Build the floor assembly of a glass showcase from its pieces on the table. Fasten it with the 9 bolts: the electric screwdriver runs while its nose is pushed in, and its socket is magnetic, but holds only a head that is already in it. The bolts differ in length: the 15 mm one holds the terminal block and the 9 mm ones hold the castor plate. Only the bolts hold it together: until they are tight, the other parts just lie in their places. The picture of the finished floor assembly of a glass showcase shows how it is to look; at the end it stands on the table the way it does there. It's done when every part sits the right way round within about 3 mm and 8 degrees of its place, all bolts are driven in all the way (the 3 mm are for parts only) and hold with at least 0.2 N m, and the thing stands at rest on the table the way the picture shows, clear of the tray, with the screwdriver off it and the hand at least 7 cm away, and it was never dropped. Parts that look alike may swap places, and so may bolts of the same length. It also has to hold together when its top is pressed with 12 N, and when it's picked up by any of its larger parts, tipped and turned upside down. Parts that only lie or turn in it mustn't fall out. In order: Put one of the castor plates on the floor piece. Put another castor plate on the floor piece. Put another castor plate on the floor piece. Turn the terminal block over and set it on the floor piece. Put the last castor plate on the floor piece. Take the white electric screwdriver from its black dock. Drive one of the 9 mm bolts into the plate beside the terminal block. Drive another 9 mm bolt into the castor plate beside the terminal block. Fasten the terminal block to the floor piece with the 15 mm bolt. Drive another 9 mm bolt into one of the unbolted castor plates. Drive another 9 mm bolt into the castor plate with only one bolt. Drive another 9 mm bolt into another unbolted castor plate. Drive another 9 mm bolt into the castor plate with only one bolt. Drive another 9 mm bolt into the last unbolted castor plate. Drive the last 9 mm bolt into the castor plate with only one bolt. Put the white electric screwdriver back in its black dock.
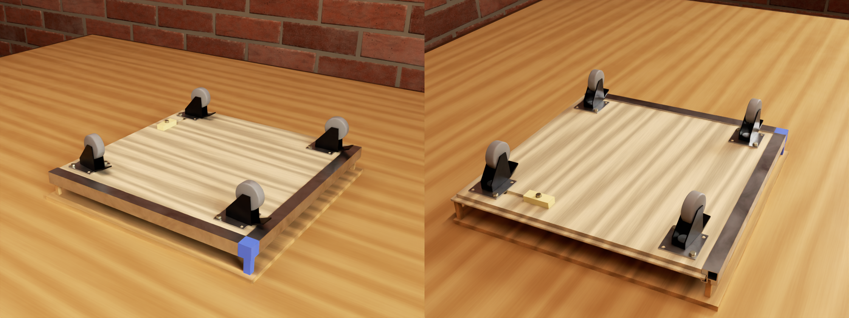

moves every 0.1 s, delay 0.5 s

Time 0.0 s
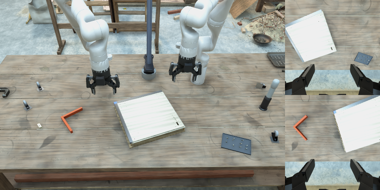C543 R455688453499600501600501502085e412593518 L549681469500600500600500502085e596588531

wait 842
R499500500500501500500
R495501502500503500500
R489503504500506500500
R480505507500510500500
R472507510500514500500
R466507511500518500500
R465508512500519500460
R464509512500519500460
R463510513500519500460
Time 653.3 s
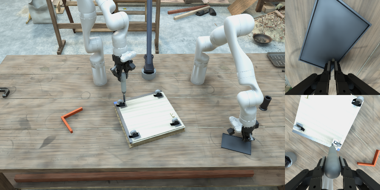C543 R472703500504600496428500430034e427583556 L634755440523597505480500598008e601618486

R502501501
R500501501
R499502501
hold
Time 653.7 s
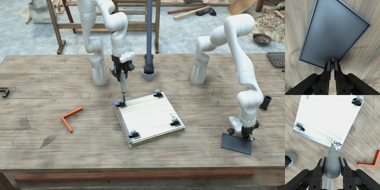C543 R472703499504600498428502430034e427583555 L634755440523597505480500598008e601618486

R500502500
hold
hold
hold
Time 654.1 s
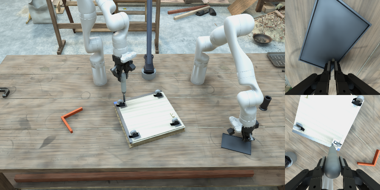C543 R473703500504600497428501430034e427583555 L634755440523597505480500598008e601618486

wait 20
R500500500
R499498501
R500497500
hold
R502499499
R501501500
hold
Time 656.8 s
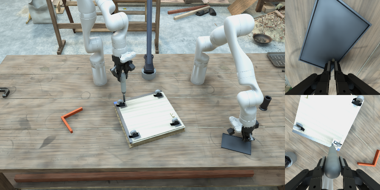C543 R472703500504600497428501430034e427583555 L634755440523597505480500598008e601618486

R500501499
R499501499
R498501499
R499501498
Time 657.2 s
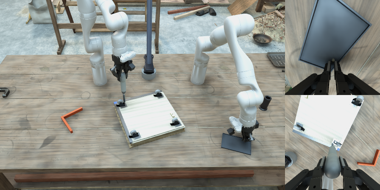C543 R472703500504600497428501430034e427583555 L634755440523597505480500598008e601618486

R501501498
R503501499
R503501502
R501501503
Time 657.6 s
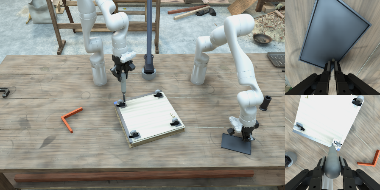C543 R472703499504600497428501430034e427583555 L634755440523597505480500598008e601618486

R499501504
R498501502
R497501501
R498500499
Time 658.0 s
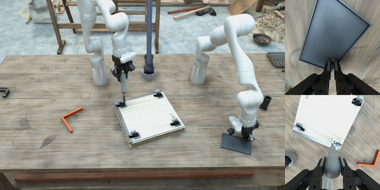C543 R473703499504600498428501430034e428583554 L634755440523597505480500598008e601618486

R501500499
hold
R501500500
R500500500
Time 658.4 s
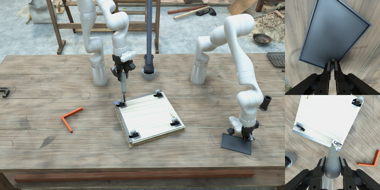C543 R473703500504600496428500430034e427583556 L634755440523597505480500598008e601618486

hold
hold
hold
hold
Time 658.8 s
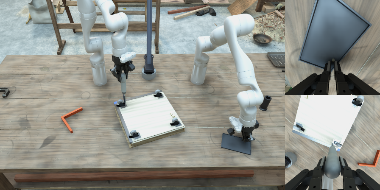C543 R472704500504600497428501430034e427583555 L634755440523597505480500598008e601618486

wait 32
R500500500
R500502500 L500503500
R500504500
R500506500
R500507500
R500507500
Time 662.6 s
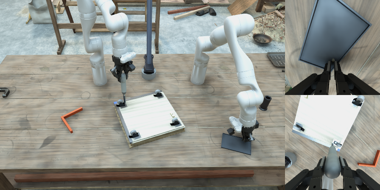C543 R473704500504600497428501430034e427583555 L634755440523597505480500598008e601618486

R500506500
L500503501500500500492
R499506501
hold
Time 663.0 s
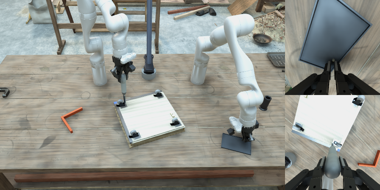C543 R473705499504600497428501430034e428583554 L634755440523597505480500598008e601618486

hold
L500502501
L500500501
L500498501
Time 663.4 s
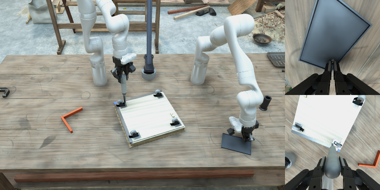C543 R473705499504600497428501430034e428583553 L634755440523597505480500598002e601618486

L500494501
L499489500
L496484500500500502500e499491509
L493481501500500504500
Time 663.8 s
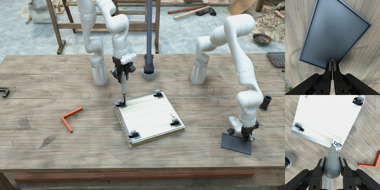C543 R473705499504600497428501430034e428583553 L634755440523597505480500598001e601618486

L489477501500501506500
L484477504500501508500
L478476504500501511500
L475476505500502512500
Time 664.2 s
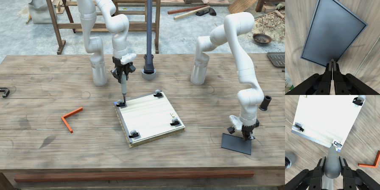C543 R473705499504600497428501430034e428583553 L634752440523597505480500598001e601617487

L473478505500502514500
L471480504499502514500
L472483504499502515500
L471485504499502515500
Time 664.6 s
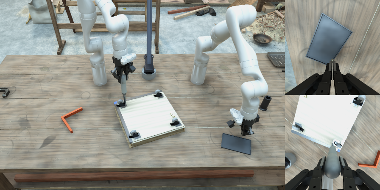C543 R473706499504600497428501430034e428583553 L628743441514599504482498598001e603611493

L472487505499502515500
L471489505499502514500
L472492505499502514500
L471495506499502515500
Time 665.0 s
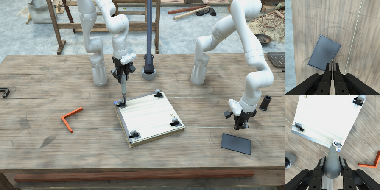C543 R473706499504600497428501430034e428583553 L617734443495600503485496599001e609606501

L472498506499501515500
L472500506499501515500
L472502505498502514500
L471504505498502514500
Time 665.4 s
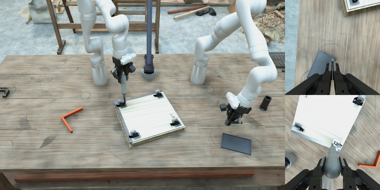C543 R473706499504600497428501430034e428583553 L605728445476597502489495599001e616603506

L471506505498501514500e519512495
L472508505498501515500
L472511504497501515500
L474514505497501514500
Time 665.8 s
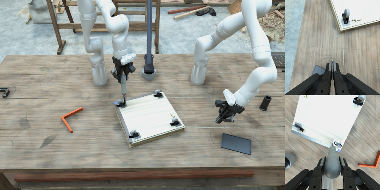C543 R473706499504600497428501430034e428583553 L593727448457590502493495600001e623605507

L477514504498501512500
L481512504498501510500
R499500501 L486509503499501507500
R499495500 L492506502499500504500
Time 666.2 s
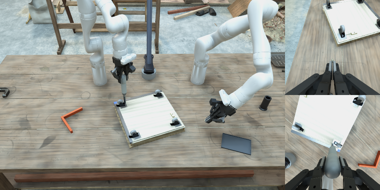C543 R473706499504600497429501430034e428583553 L581730450440580501496496600001e630609506

R499491501 L496503500
R499487501 L498501500500500501500
R500482501
R500481502
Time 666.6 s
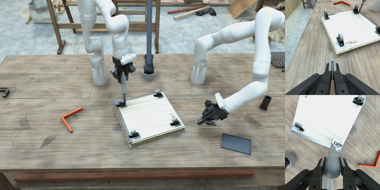C543 R473706499504600497428501430034e428583553 L571735452428569500499499600001e640618501

R499482502
R499485501
R500491500
hold
